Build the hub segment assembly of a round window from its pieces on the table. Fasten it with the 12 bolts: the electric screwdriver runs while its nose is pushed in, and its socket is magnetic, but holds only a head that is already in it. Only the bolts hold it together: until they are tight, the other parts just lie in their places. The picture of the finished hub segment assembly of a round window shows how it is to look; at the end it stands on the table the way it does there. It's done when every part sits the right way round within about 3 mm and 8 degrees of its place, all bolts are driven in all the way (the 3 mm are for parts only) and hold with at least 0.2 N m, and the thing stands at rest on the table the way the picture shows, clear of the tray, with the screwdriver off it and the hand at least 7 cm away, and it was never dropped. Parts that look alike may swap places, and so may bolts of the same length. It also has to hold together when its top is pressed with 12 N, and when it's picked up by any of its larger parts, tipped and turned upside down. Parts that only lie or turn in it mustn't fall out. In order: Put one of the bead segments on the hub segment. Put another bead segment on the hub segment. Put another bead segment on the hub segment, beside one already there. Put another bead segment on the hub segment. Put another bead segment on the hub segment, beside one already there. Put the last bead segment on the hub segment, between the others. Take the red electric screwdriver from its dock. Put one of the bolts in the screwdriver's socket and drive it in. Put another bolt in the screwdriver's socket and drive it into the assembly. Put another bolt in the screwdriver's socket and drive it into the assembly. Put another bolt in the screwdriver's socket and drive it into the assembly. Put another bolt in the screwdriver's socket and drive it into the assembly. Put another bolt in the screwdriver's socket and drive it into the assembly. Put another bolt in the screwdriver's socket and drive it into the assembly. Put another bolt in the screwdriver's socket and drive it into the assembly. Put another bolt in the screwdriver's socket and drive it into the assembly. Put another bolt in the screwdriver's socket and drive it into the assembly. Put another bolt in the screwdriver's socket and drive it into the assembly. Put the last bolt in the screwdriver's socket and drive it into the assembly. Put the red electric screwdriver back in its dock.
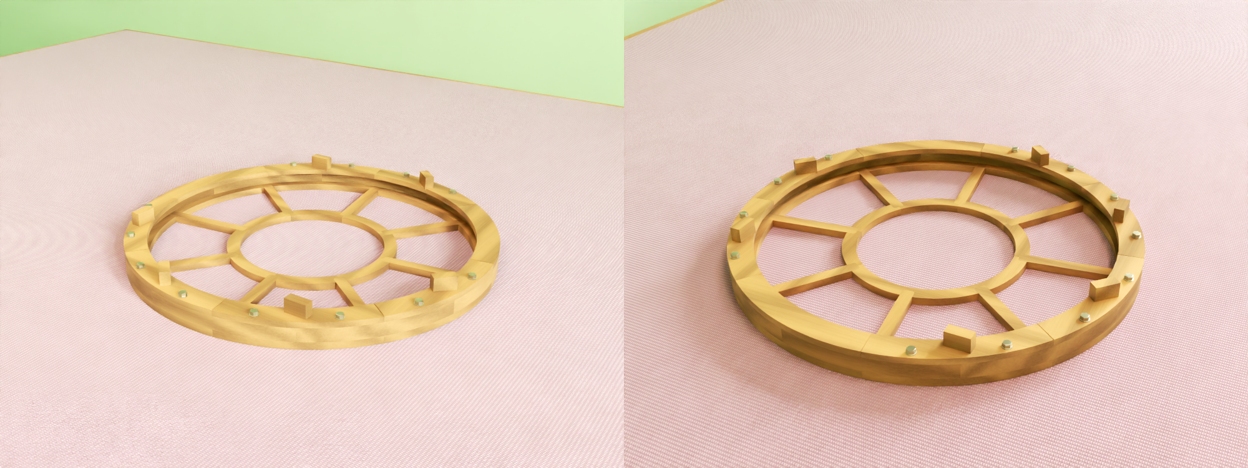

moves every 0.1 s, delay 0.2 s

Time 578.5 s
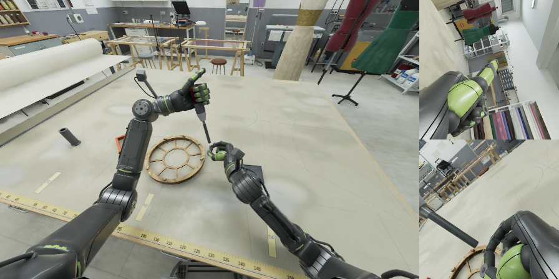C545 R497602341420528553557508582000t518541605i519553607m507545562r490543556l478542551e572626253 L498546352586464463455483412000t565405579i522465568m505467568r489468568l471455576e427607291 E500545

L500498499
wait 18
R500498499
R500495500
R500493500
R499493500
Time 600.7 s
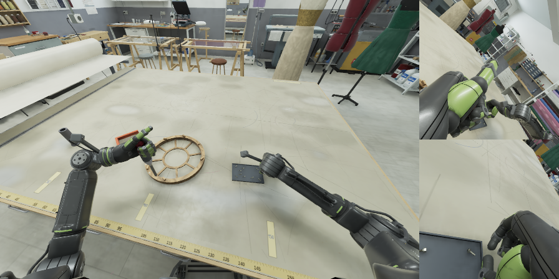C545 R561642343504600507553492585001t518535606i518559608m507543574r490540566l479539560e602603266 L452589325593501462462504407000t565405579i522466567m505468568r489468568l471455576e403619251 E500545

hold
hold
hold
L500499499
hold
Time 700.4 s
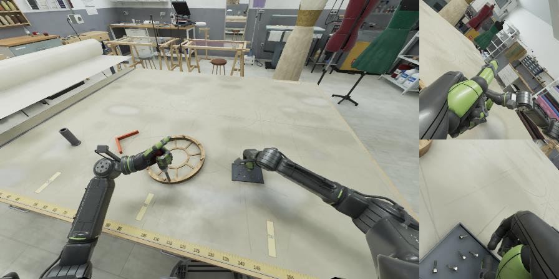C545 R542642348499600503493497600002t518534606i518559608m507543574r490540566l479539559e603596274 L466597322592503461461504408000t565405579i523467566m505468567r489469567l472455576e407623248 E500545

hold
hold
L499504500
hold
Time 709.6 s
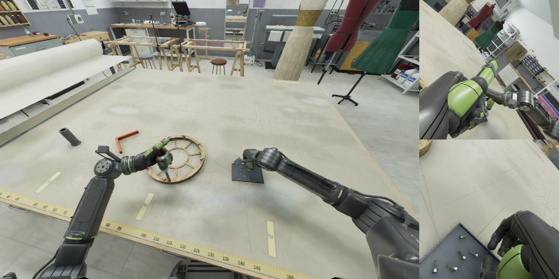C545 R542642348499600503493497600002t518534606i518559608m507543574r490540566l479539559e603596274 L466597322592503461461504408000t565405579i523467566m505468567r489469567l472455576e404621247 E500545

hold
hold
hold
hold
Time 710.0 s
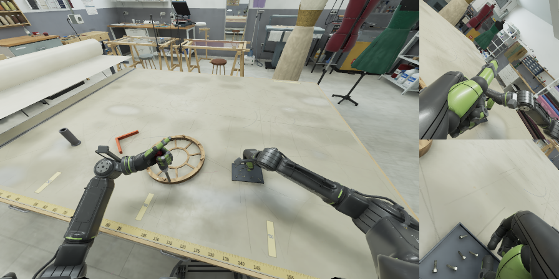C545 R542642348499600503493497600002t518534606i518559608m507543574r490540566l479539559e603596274 L466597322592503461461504408000t565405579i523467566m505468567r489469567l472455576e404621247 E500545

hold
hold
hold
hold
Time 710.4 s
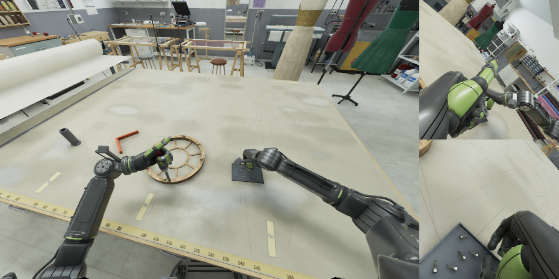C545 R542642348499600503493497600002t518534606i518559608m507543574r490540566l479539559e603596274 L466597322592503461461504408000t565405579i523467566m505468567r489469567l472455576e404621247 E500545

hold
hold
hold
hold
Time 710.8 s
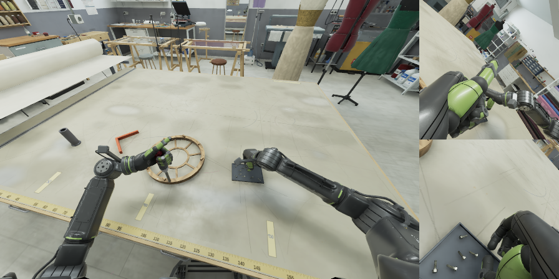C545 R542642348499600503493497600002t518534606i518559608m507543574r490540566l479539559e603596274 L466597322592503461461504408000t565405579i523467566m505468567r489469567l472455576e404621247 E500545

hold
hold
hold
hold
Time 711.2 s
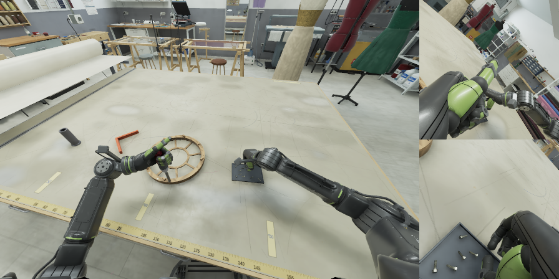C545 R542642348499600503493497600002t518534606i518559608m507543574r490540566l479539559e603596274 L466597322592503461461504408000t565405579i523467566m505468567r489469567l472455576e404621247 E500545

hold
hold
hold
hold
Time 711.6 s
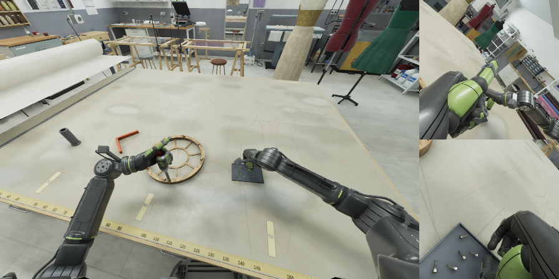C545 R542642348499600503493497600002t518534606i518559608m507543574r490540566l479539559e603596274 L466597322592503461461504408000t565405579i523467566m505468567r489469567l472455576e404621247 E500545

hold
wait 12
R496501499503501500500t500501500i500499500 L499503500
R490505497507503500500t500504498i501496498m500500499r500500499l500500499 L499502500
R488509496508503500500t500506497i501494497m500500497r500500497l500500497 L499500500
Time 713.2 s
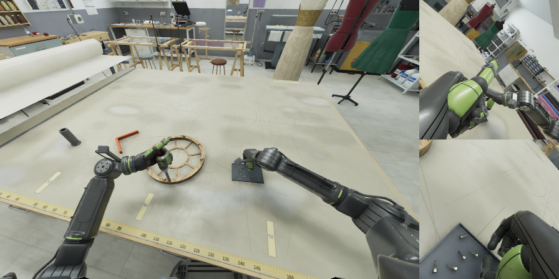C545 R542642348499600503493497600002t518534606i518559608m507543574r490540566l479539559e603596274 L466597322592503461461504408000t565405579i523467566m505468567r489469567l472455576e404621247 E500545

R492511498t500506497i501494497l501500497e495507497 L500498500
R497511499t500505498m500500497r500500497 L500498499
R500509500m500500497r500500497l501501498 L499498499
R501506499500503500500i500498500m500500497r500500497l500500498 L499498499
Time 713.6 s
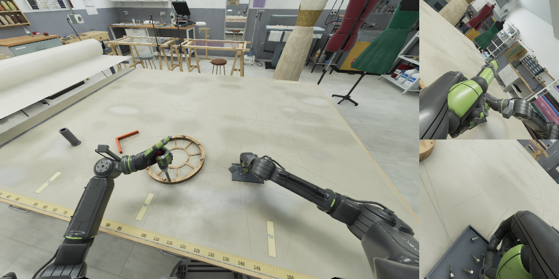C545 R538647347500599512496488599000t518541603i519553605m507543571r490540563l479539556e601600271 L466597322592503461461504408000t565405579i523467566m505468567r489469567l471455576e404621247 E500545

R502501499500506500500t500497503i499503503m500499503r500500502l500500502 L500498499
R502499499499508500500 L500498499
R502499498499508500500
R504500497499510500500m500501502r500500502l500500502
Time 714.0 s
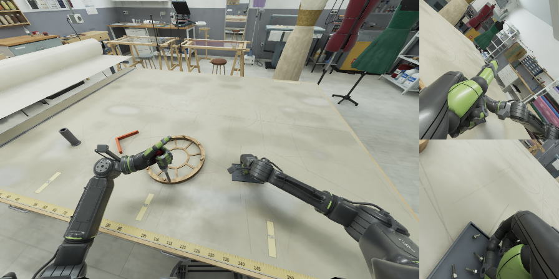C545 R539649347500599511502489599000t518540605i519554606m507543571r491540562l479540556e600601271 L466596322592502461461504408000t565405579i523467566m505468567r489469567l471455576e404621247 E500545

R507501496498514500500i500502501r500500502
R507501495498517500500
R507501494498517500500m499501501l500499501
R507501493498517501500i499502502e491506503
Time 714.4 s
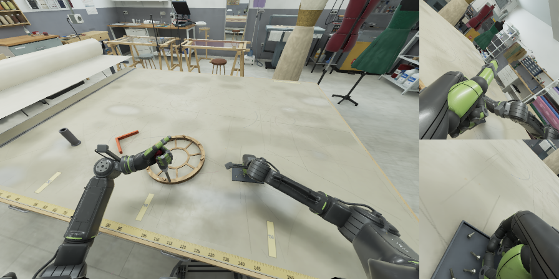C545 R541649346502600509520491597000t518538606i519556607m507543573r490540565l479540559e597604271 L466596322592502461461504408000t565405579i523467566m505468567r489469567l471455576e404621247 E500545

R507502493498518501500l500500501
R507502493498517500500
R508502493498517500500
R506500495498514500500i499502503
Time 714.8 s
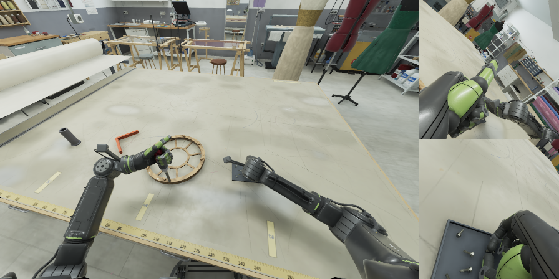C545 R543648344502600506545494589000t518538606i519556607m506544574r490540566l479539560e593607272 L466596322592502461461504408000t565405579i523467566m505468567r489469567l471455576e404621247 E500545

R502497498
R501492499499499500500t500496500i499506502
R501486499500494500500i499506501
R501485499500487500500i500503499
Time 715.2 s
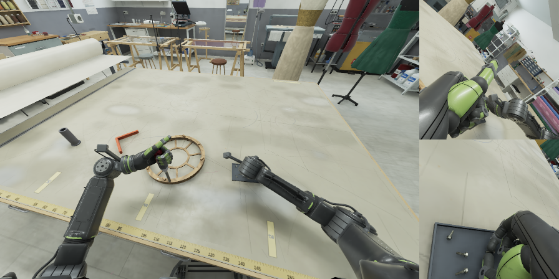C545 R545648342503600503558496581000t518538606i518558609m506544574r490540566l479539560e589609273 L466596322592502461461504408000t565405579i523467566m505468567r489469567l471455576e404621247 E500545

R500489499500478500500i500500498
R500493500501472500500i500498498e528481492
R500495500501469501500
R500495500500469501500i500499500
